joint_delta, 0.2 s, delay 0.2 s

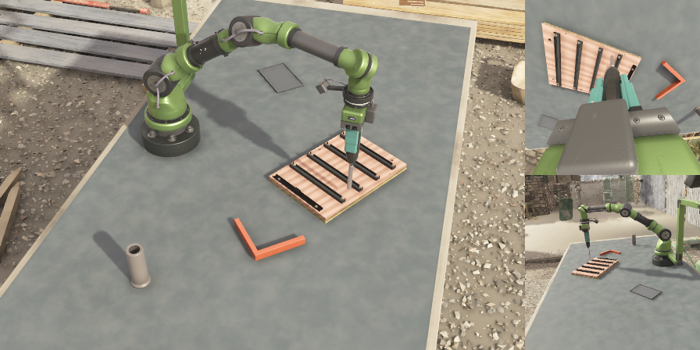R joints 1 50 -29 46 -12 108 -53, 544 -121 197, -1 1 -100, -5 -100 -1, 30. Camera 716 -1380 1203, -23 71 -66, 96 29 -2

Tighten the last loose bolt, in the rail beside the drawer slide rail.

R495486466561540455488471
